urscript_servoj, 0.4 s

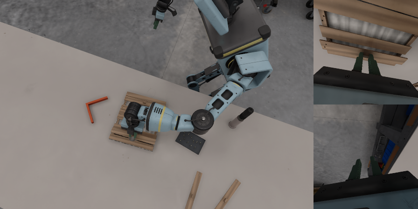R joints 144 65 -101 133 -91 85 79, 433 -270 928, 25 -1 -97, 19 98 4, 28. L joints 115 43 -87 67 71 -87 91, 651 408 812, 10 23 -97, -91 41 1, 17. Torso joints 333. Base. Camera 610 707 1811, -10 -42 -90, -99 15 5
servoj([2.5083, 1.1282, -1.7614, 2.3159, -1.5835, 1.4861, 1.3737]) # right
rq_move(191) # right
servoj([2.0093, 0.7512, -1.5175, 1.1733, 1.2414, -1.5118, 1.5845]) # left
rq_move(217) # left
set_torso([0.333])
set_base([0.000, 0.000, 0.0000])

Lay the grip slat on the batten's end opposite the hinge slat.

servoj([2.5016, 1.1269, -1.7644, 2.3144, -1.5881, 1.4836, 1.3727]) # right
servoj([1.9923, 0.7437, -1.5287, 1.1633, 1.2348, -1.4853, 1.5901]) # left
rq_move(255) # left
set_torso([0.335])
set_base([0.000, 0.000, -0.0004])
